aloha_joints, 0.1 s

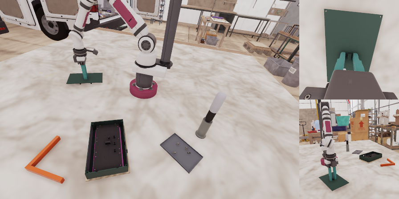R joints 86 39 112 -9 34 -32, 27 -374 793, 0 1 -100, -89 -46 0, 20. Camera 697 155 1258, -78 -12 -62, -23 97 10
[1.499, 0.680, 1.948, -0.157, 0.599, -0.557, 0.25]

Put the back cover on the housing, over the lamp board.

[1.499, 0.680, 1.947, -0.157, 0.600, -0.557, 0.00]
